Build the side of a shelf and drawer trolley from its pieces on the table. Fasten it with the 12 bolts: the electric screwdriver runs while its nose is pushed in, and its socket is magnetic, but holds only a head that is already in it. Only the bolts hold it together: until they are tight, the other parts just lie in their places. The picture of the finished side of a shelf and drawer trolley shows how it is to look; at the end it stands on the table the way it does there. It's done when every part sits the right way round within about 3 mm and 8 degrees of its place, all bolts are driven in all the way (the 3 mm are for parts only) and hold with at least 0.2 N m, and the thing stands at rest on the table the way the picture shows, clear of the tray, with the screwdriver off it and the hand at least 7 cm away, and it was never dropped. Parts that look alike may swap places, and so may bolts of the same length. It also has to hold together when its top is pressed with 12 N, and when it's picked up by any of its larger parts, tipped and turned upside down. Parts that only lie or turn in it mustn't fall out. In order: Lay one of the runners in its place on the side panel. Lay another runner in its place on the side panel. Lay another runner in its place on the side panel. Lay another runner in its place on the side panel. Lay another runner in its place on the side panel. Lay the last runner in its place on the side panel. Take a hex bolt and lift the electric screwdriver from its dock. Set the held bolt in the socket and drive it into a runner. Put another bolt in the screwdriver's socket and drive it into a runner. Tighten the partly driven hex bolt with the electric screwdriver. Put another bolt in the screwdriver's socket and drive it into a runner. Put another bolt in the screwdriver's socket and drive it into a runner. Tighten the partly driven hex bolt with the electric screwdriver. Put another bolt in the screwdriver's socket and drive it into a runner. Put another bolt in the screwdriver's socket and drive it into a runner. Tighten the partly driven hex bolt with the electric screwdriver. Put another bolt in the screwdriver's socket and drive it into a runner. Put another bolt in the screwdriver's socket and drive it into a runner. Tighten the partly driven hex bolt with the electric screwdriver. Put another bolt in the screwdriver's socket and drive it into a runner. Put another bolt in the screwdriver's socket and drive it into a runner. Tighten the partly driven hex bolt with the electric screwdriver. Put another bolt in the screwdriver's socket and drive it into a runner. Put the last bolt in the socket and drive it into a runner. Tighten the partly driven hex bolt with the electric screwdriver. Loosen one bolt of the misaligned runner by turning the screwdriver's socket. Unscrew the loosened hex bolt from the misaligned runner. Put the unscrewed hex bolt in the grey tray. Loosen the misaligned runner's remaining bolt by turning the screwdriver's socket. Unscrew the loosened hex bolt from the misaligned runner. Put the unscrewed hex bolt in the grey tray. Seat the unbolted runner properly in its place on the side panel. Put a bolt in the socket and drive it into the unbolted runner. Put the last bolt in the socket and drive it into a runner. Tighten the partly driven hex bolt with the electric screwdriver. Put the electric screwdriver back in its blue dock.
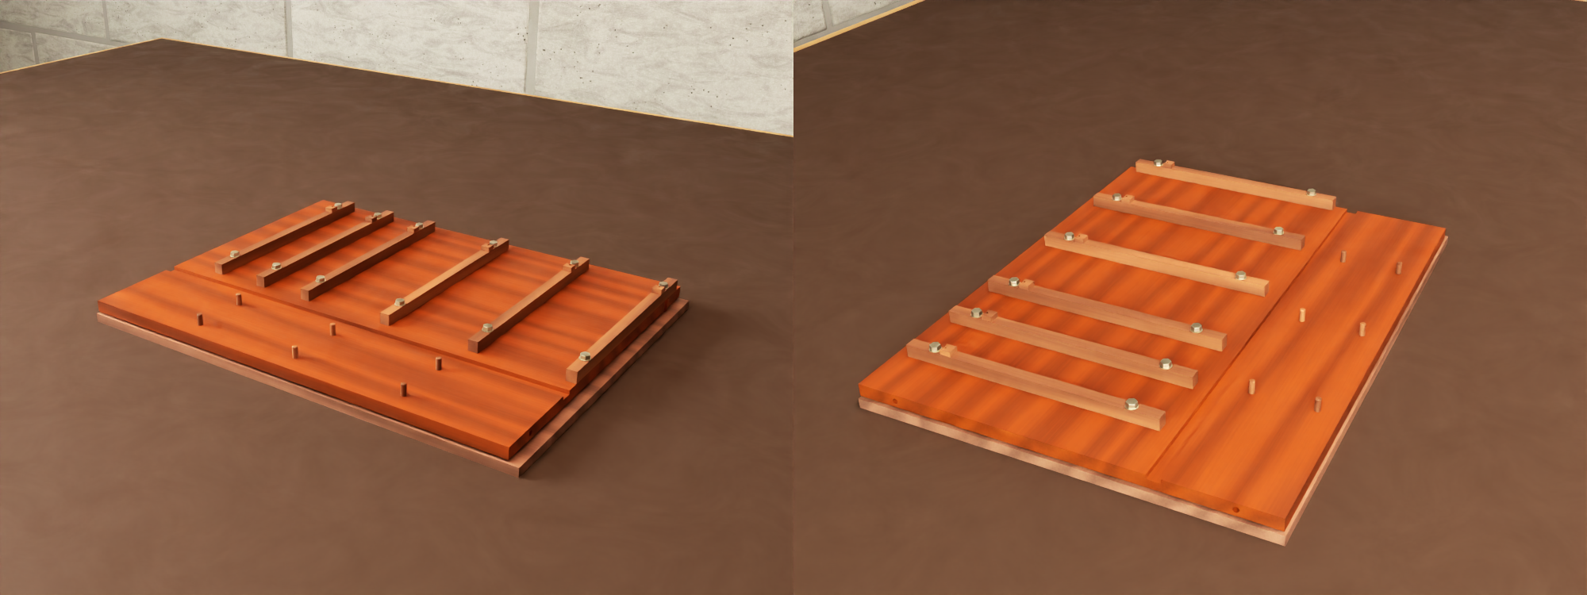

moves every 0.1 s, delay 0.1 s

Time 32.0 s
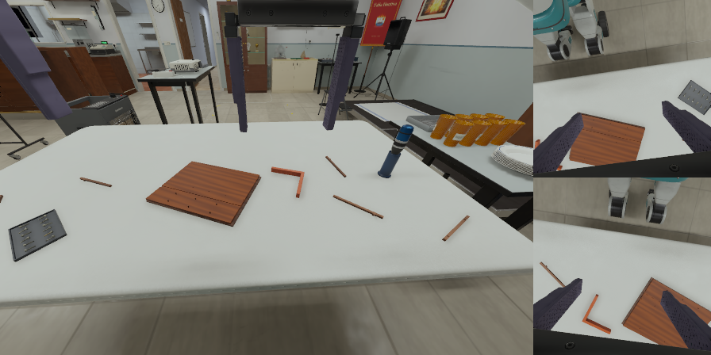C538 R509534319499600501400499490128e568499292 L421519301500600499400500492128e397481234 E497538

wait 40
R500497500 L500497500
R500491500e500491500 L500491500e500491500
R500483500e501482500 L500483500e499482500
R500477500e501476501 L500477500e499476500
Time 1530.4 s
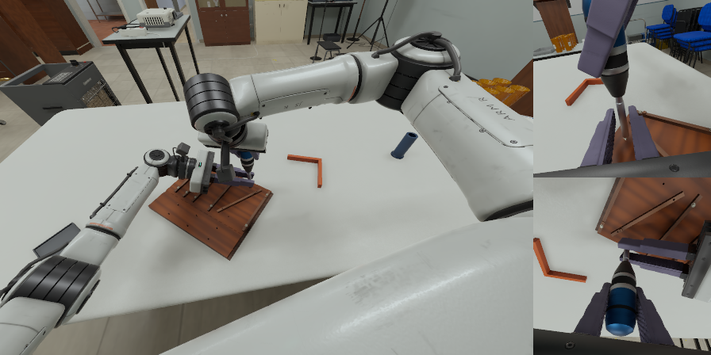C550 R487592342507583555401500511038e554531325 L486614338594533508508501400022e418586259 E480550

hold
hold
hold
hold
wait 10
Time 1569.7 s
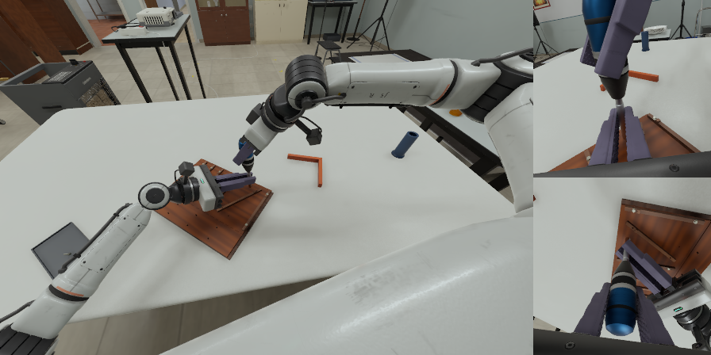C550 R482592341450583525457501410038e589533319 L486613338578533553555501417010e406596236 E480550

R501500499499496499500 L500500500500497500500
R501500499499497499500 L500500500500497500500
R501500499500497499500 L499500500500497500500
R500500499500497499500 L499500500500497499500
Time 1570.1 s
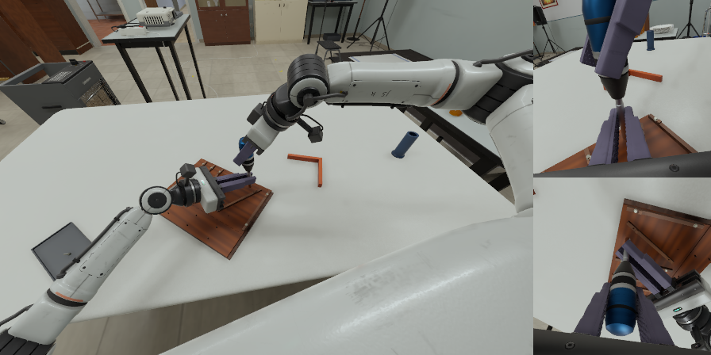C550 R482592341449583522462501408038e590534319 L486613338576534556559502419010e406597235 E480550

R500500500499497499500 L500500501500496499500
R500500500499497499500 L500500500499496500500
R501499499500497499500 L500500500500497500500
R501499499500496499500 L500500500500497500500
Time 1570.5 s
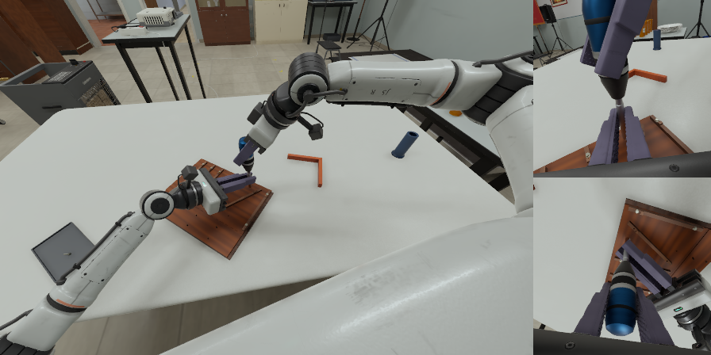C550 R482592341448583519466501406038e590534319 L486613338572534560564501423010e406597233 E480550

R501499499500496499500 L500500500500497500500
hold
hold
hold
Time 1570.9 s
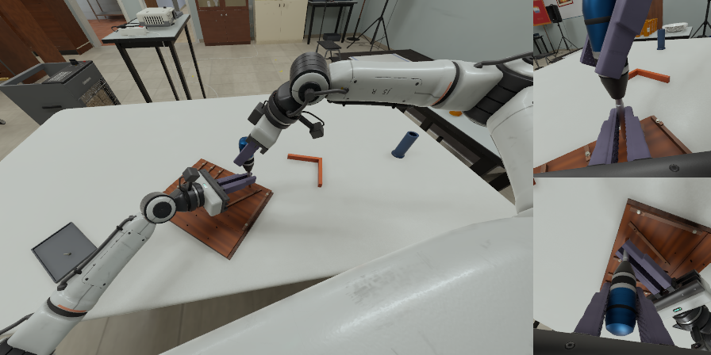C550 R482592340447583517470501405037e591534318 L486613338571533563566502425010e406598232 E480550

hold
hold
hold
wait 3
L500499500
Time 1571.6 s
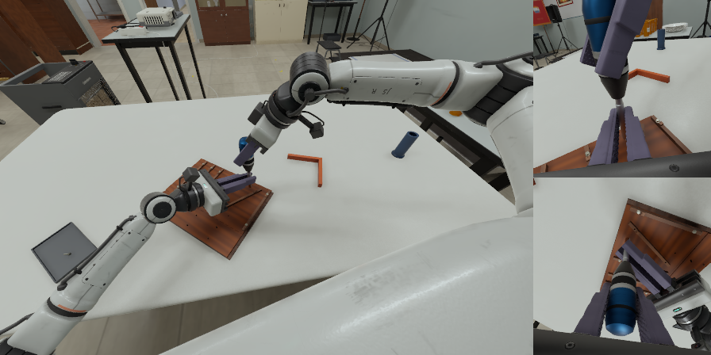C550 R482592340447583517470501405037e591534318 L486613338571533562566502425010e406598232 E480550

hold
hold
hold
hold
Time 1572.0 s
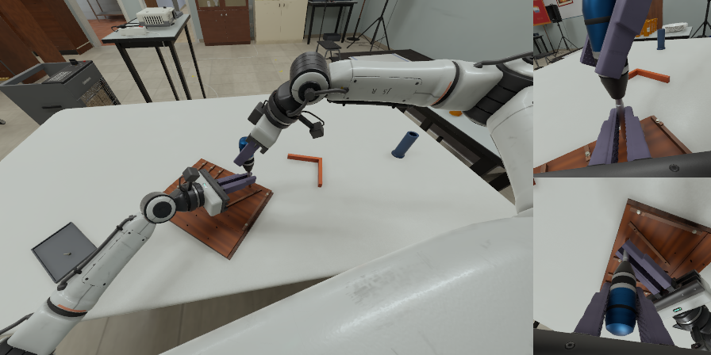C550 R482592340447583517470501405037e591534318 L486613338571533562566502425010e406598232 E480550

hold
hold
hold
hold
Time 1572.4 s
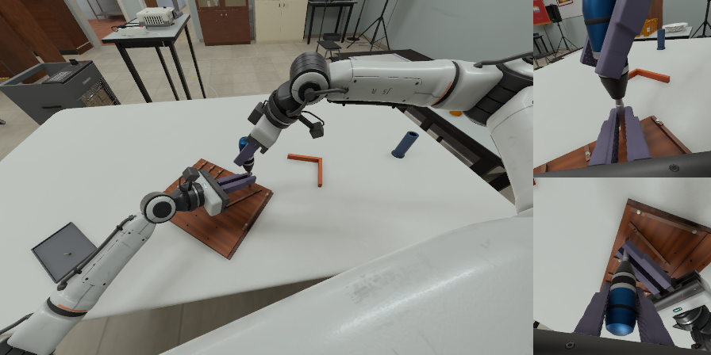C550 R482592340447583517470501405037e591534318 L486613338571533562566502425010e406598232 E480550

hold
hold
hold
L500500500
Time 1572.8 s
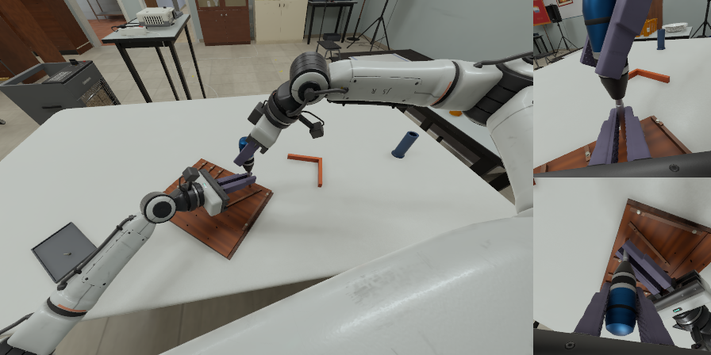C550 R482592340447583517470501405037e591534318 L486612338571533562566502425010e406598232 E480550

hold
hold
hold
hold
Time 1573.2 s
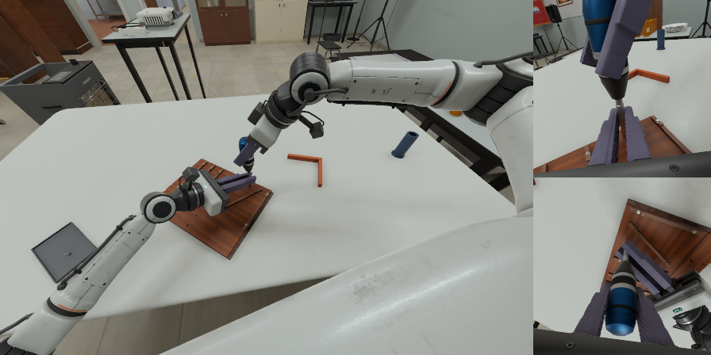C550 R482592341447583517470501405037e591534318 L486612339571533562566502425010e406598232 E480550

hold
hold
hold
hold
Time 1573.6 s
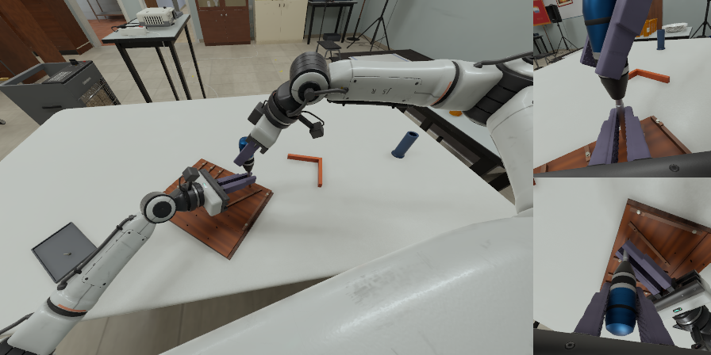C550 R482592341447583517470501405037e591534318 L486612339571533562566502425010e406598232 E480550

hold
hold
hold
hold
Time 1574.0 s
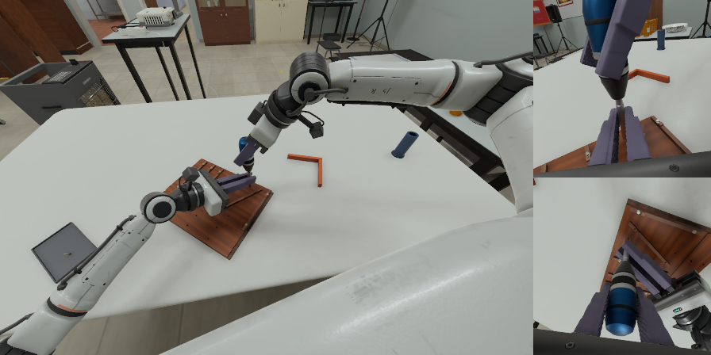C550 R482592341447583517470501405037e591534319 L486612339571533562566502425010e406598232 E480550

hold
hold
hold
hold
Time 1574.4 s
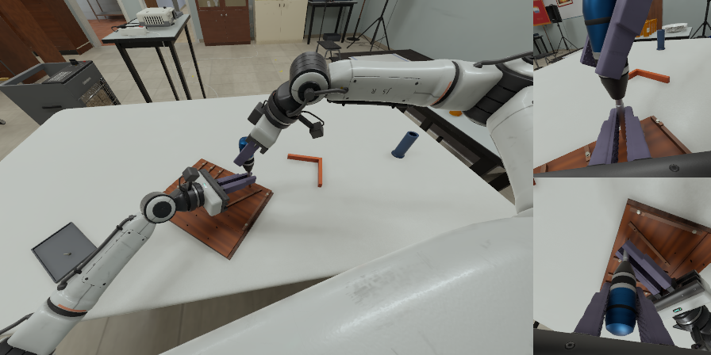C550 R482592341447583517470501405037e591534319 L486612339571533562566502425010e406598232 E480550

hold
hold
hold
hold
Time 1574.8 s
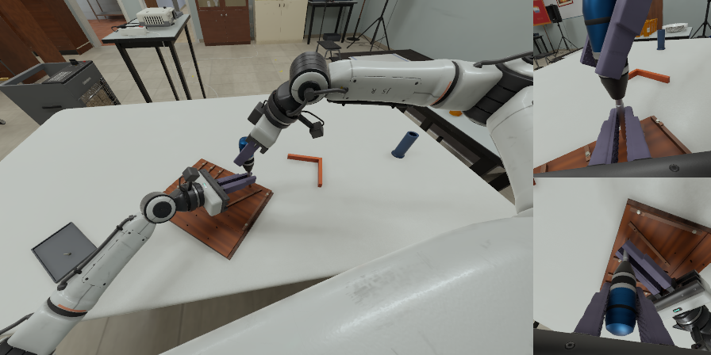C550 R482592341447583517470501405037e591534319 L486612339571533562566501425010e406598232 E480550

hold
hold
hold
hold
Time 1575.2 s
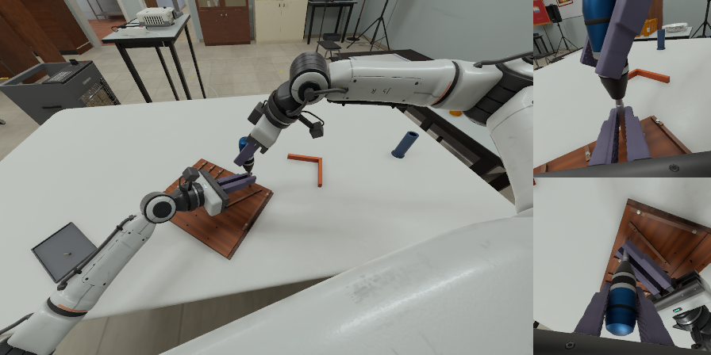C550 R482592341447583517470501405037e591534319 L486612339571533562566501425010e406598232 E480550

hold
hold
R501499500500501499500
R501499501500507500500
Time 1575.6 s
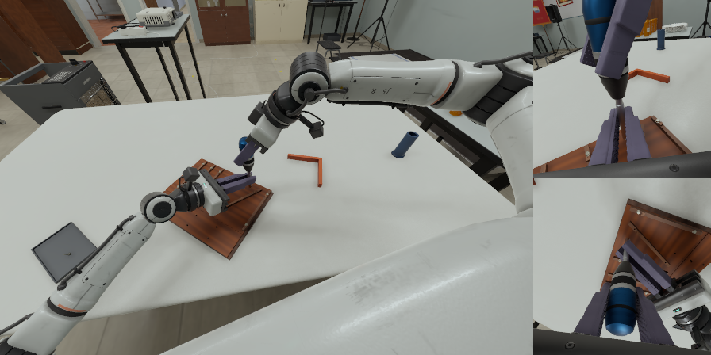C550 R482592341447583517470501405037e591534319 L486613339571533562566501425010e406598232 E480550

R502499502500513500500
R502499502500516499500
R502499503500517499500e492493503
R502499502500518499500 Le498498501
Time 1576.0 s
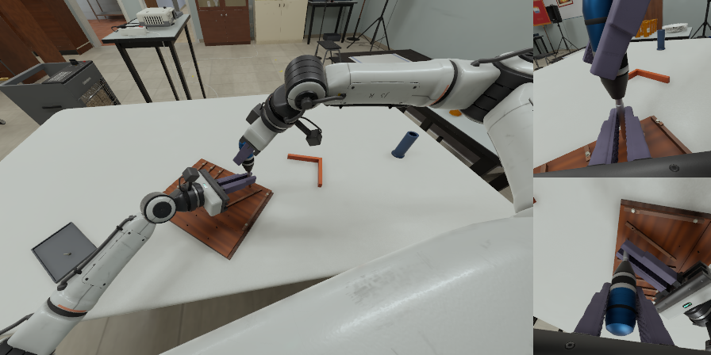C550 R483592341452583527452501412037e589533319 L486612338571533563566501425010e406598232 E480550

R502499502500518499500
R502499502500517499500
R503500501500516500500
R503500501500517500500
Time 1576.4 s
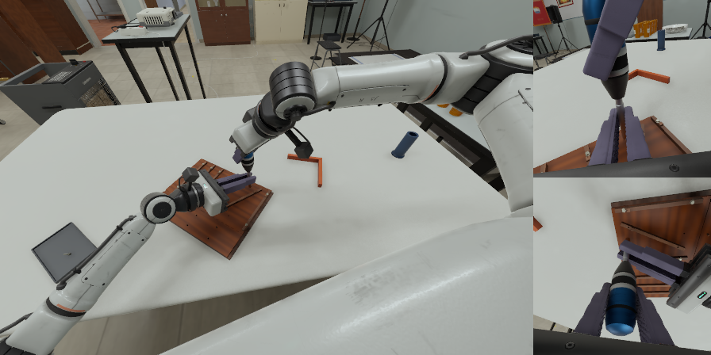C550 R483592342461583539430501429037e583531321 L486613339571533563566501425010e406598232 E480550

R502500501500517499500
R502500501500517499500
R503500501500517499500
R503500501500517500500
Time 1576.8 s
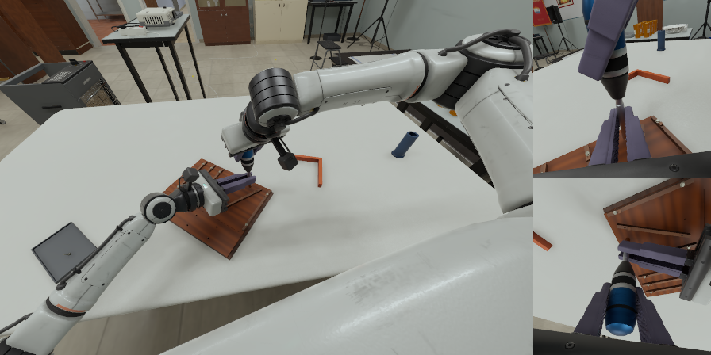C550 R484592342472583548414501449037e576530323 L486613339571533563566501425010e406598232 E480550

R503499501500517499500
R503499500500517499500
R503499500500517499500 L500500500500500500500
R503499500500516499500
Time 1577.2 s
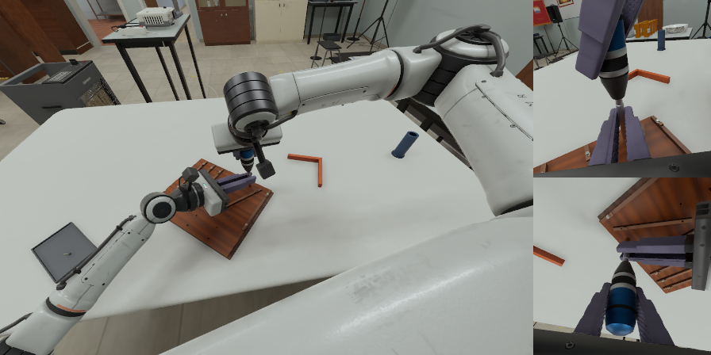C550 R485592342486583554403501474037e567529324 L486612338571533563566501425010e406598232 E480550

R503500500500517499500
R503500500500517500500
R503500499500516499500
R502500499500510499500
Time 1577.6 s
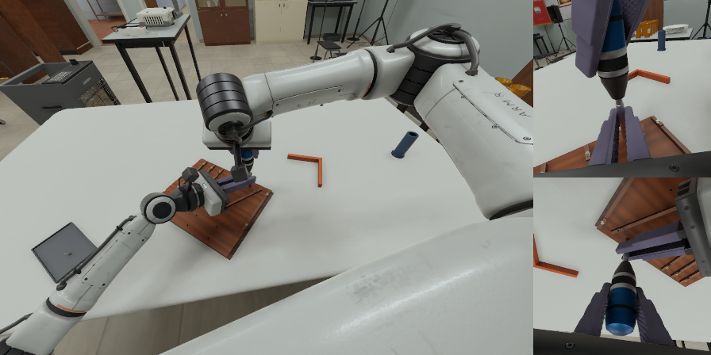C550 R486592342500583556400501500037e558528325 L486613339571533563566501425010e406598232 E480550

hold
R500500500500500500500
R500500500
R500499500 L500500500500500500515
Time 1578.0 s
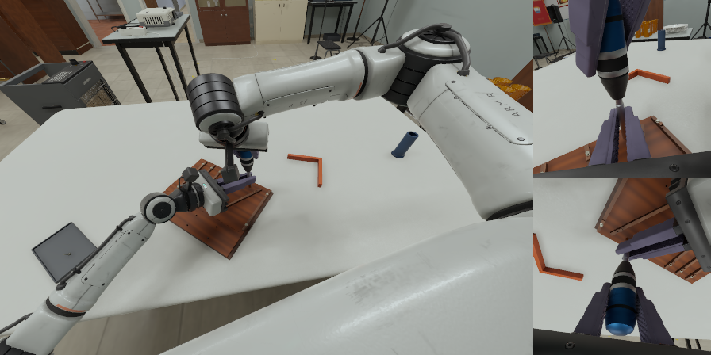C550 R486592342504583556400501506037e555529325 L486613339571533563566501425010e406598232 E480550

L500500500500500500510
hold
hold
hold
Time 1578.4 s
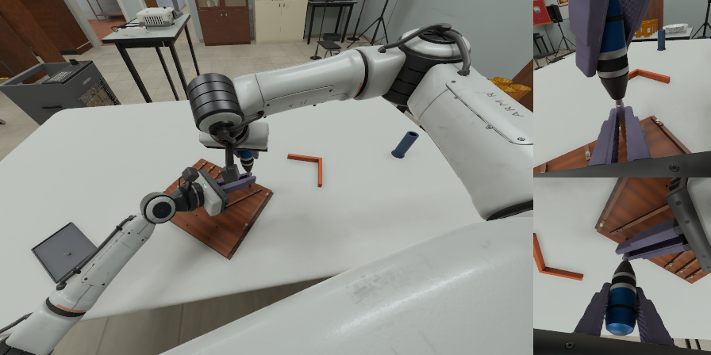C550 R486592342504583556400501506037e555528324 L486613339571533563566501425020e406598232 E480550

hold
hold
L501501499500505501500
L502501499500513501500
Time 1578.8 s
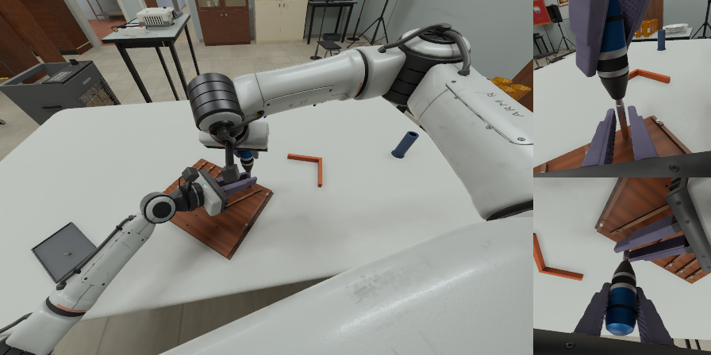C550 R486592342504583556400501506037e555528324 L486613338571533562565501424020e406598232 E480550

L501501499500517500500
L501500498500517500500
L501499498500518500500
L501499499500518500500
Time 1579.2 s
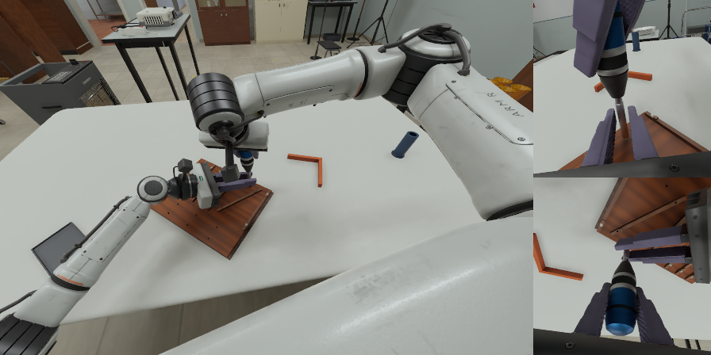C550 R486592342504583556400501506037e555528324 L486613338584534542545501411020e406594239 E480550

L501500498500517500500
L501500498500517500500
L500500498500518500500
L500500498500518501500
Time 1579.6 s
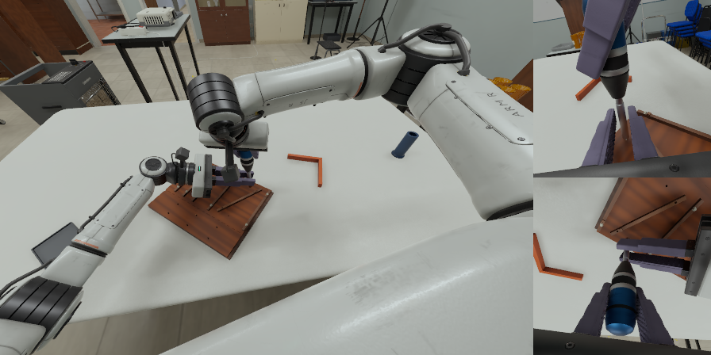C550 R486592342504583556400501506037e555528324 L486613338593533518519501402020e412589251 E480550

L500500498500512501500
L500500499
hold
L499500500500500501480
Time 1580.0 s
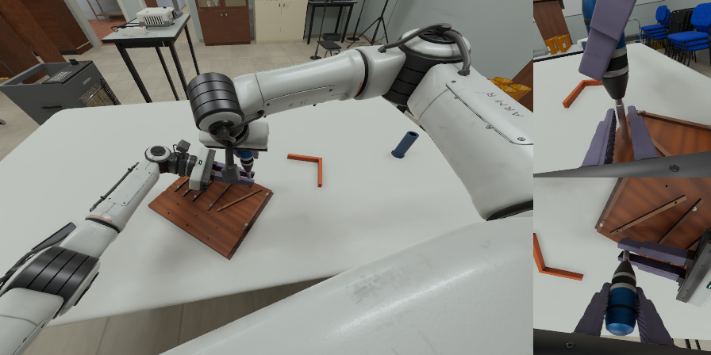C550 R486592342504583556400501506037e555528324 L486613338594533504504501400020e418582261 E480550

hold
hold
hold
R500500500
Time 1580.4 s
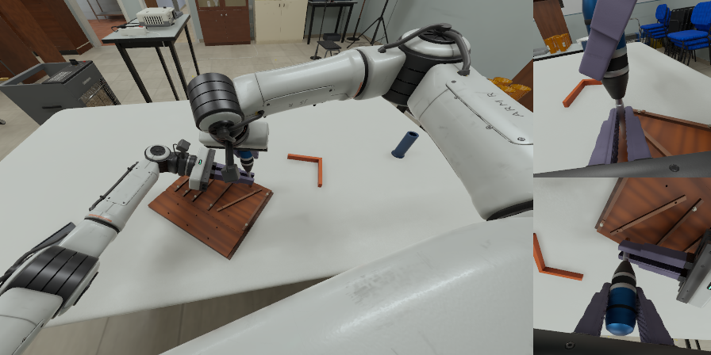C550 R486592342504583556400501506037e555528324 L486613338594534504504501400011e418582261 E480550

hold
hold
hold
hold
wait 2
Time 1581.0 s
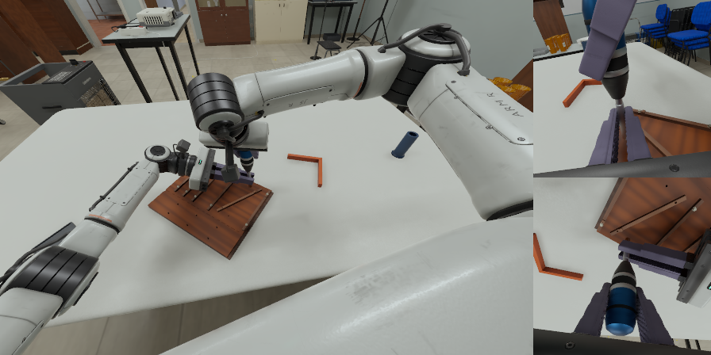C550 R486592342504583556400501506037e555529325 L486613338594534504504501400011e418582261 E480550

hold
hold
hold
hold
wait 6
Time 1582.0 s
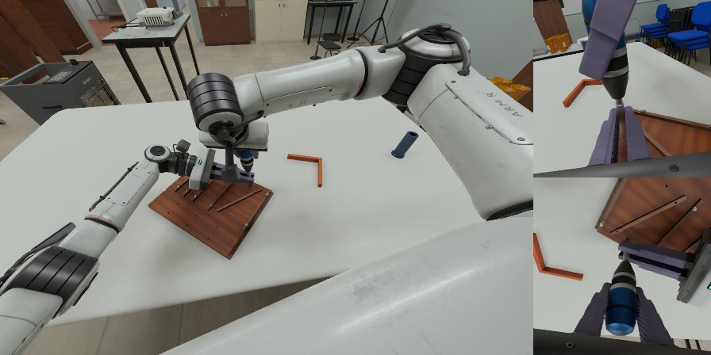C550 R486592342504583556400501506037e555528325 L486613338594534504504501400011e418582261 E480550

hold
hold
hold
hold
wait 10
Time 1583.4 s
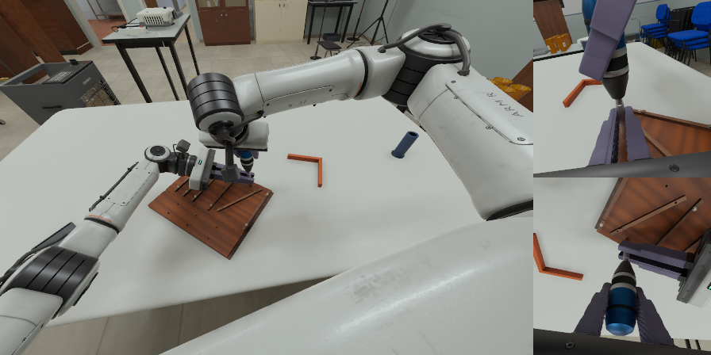C550 R486592342504583556400501506037e555528325 L486613338594534504504501400011e418582261 E480550

hold
hold
hold
hold
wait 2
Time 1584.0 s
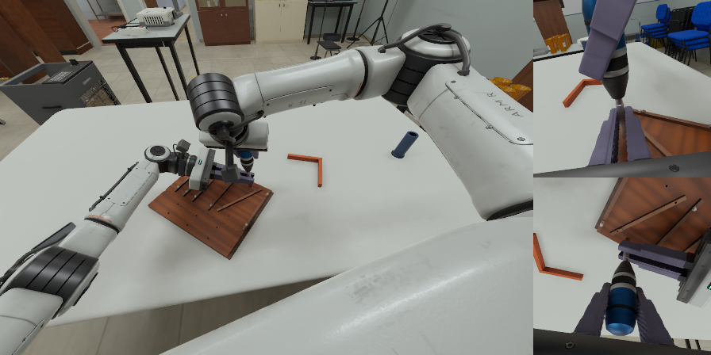C550 R486592342504583556400501506037e555528325 L486613338594534504504501400011e418582261 E480550

hold
hold
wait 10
L500500500500499500500
R499500500500493500500 L500500501500495500500
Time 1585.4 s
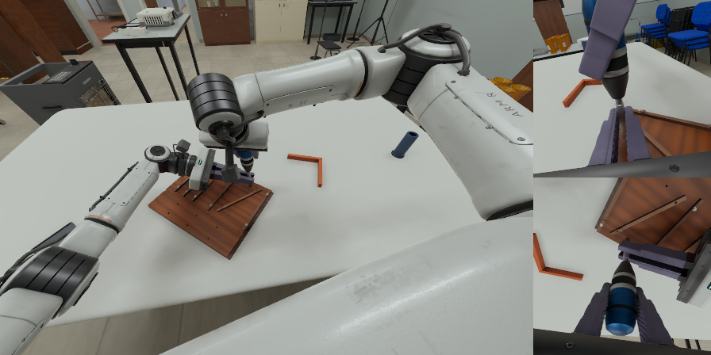C550 R486592342504583556400501506037e555528325 L486613338594534504504501400011e418582261 E480550

R498499500500485500500 L500500501500491500500
R497499499500482500500 L500500502500489500500
R497499499500482500500 L500500502500489499500
R497499499500482500500 L499500502500489499500e487509482
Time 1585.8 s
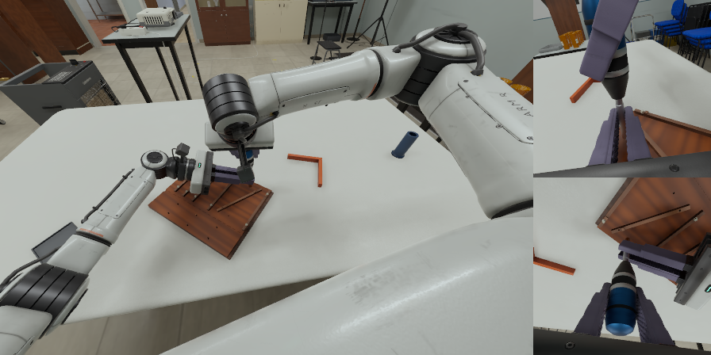C550 R486592342493583556401501487037e561528325 L486613338593534516516502401011e413587254 E480550

R498499499499482500500 L499500502500489499500
R498499499499481500500 L499501501499488499500
R498499498500481500500 L499501501500488499500
R498499498500482500500 L499501501500489499500
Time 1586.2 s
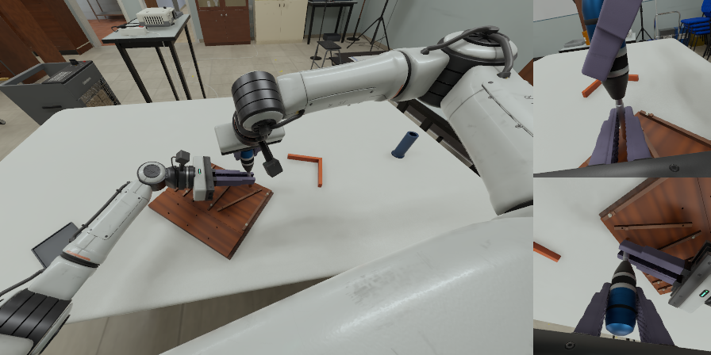C550 R485592342478583551408501460037e571529324 L486613338589534532533501406010e408591246 E480550

R498500498499482500500 L499501501499489500500
R498500498499482500500 L499501501499489500500
R498499497500482500500 L499501501500489499500
R498500497500482500500 L499501500500489499500
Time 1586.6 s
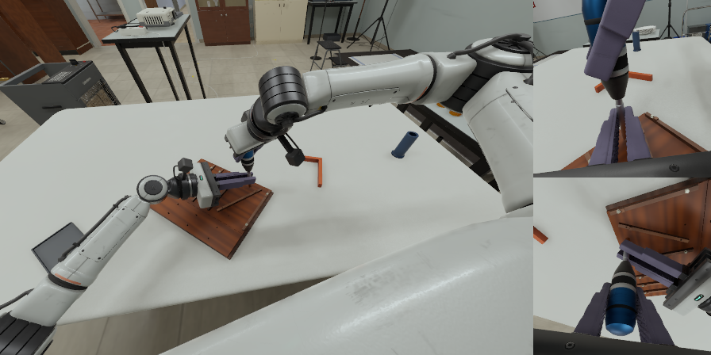C550 R484592342464583543424500436037e580531322 L486613338581534547550502413010e405594239 E480550

R498500497499482500500 L499501500499489500500
R499500497499482500500 L499501500499490500500
R499500496499482500500 L499501500499490499500
R499500496499481499500 L500501500500490499500
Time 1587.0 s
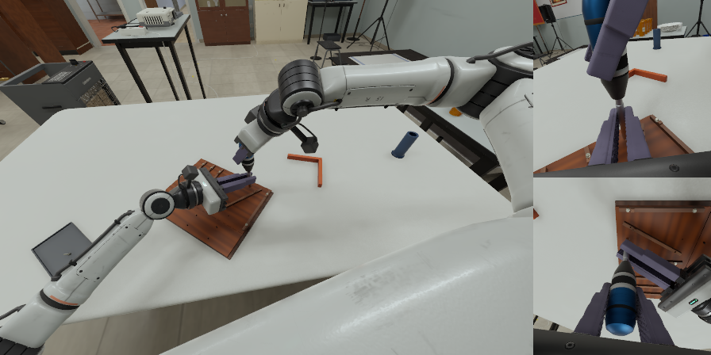C550 R483592341453583531445501417037e587532320 L486613339571534561565502424010e403595234 E480550

R499500497499482499500 L499500500500490499500e518520484
R500500498499489500500 L499500500500493499500
hold
hold
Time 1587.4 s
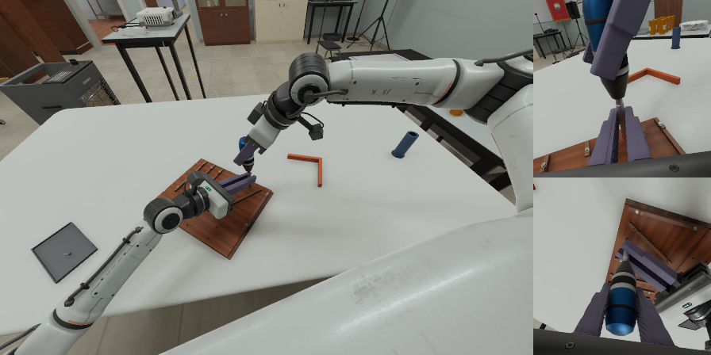C550 R482592341447583519467501406037e590534318 L486613339562534571575502434011e409602229 E480550

hold
hold
hold
hold
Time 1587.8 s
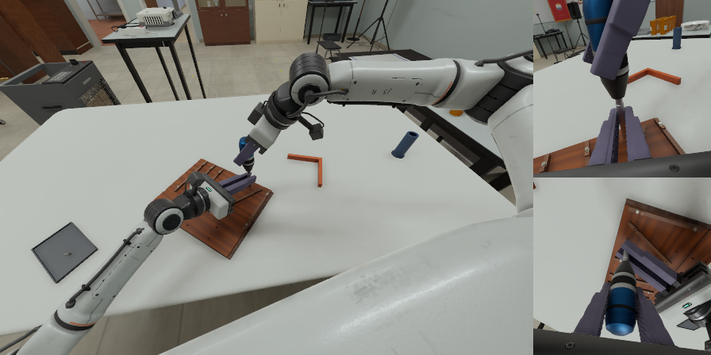C550 R482592341448583519467501406037e590534318 L486613339562533571575502434011e409602229 E480550

hold
hold
hold
hold
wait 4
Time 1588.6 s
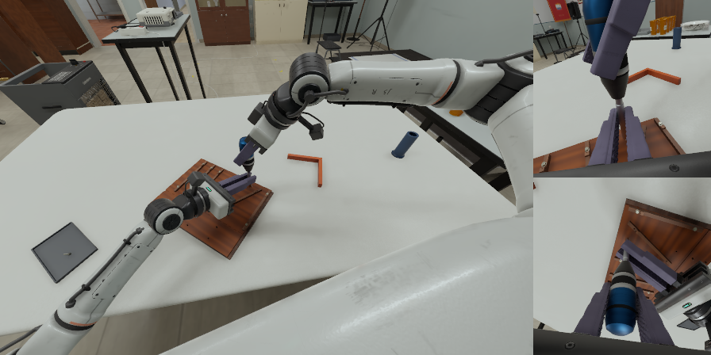C550 R482592341448583519467501406037e590534319 L486613339562533571575502434011e409602229 E480550

hold
hold
hold
hold
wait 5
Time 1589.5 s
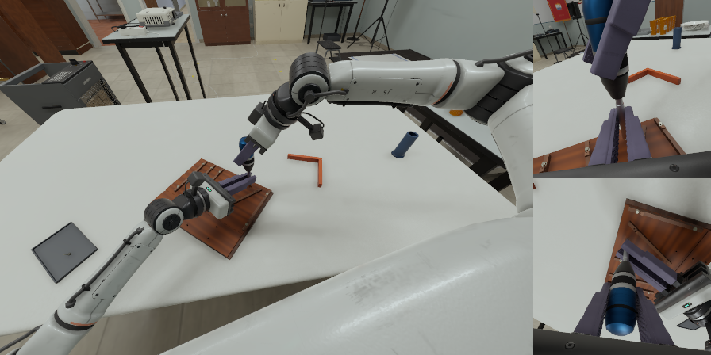C550 R482592341448583519467501406037e591534319 L486613339562533571575502434011e409602229 E480550

hold
hold
hold
hold
hold
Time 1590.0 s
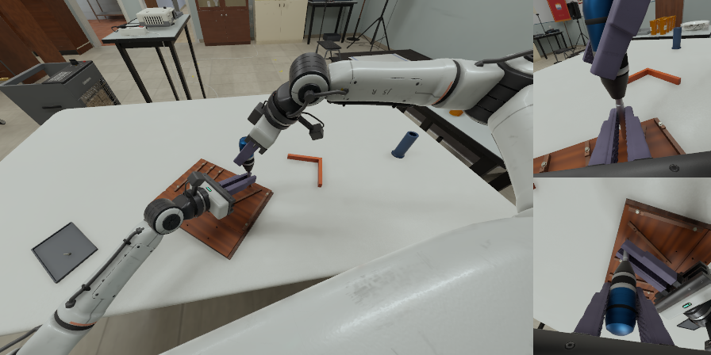C550 R482592341447583519467501406037e590534319 L486613339562533571575502434011e409602229 E480550

hold
hold
hold
hold
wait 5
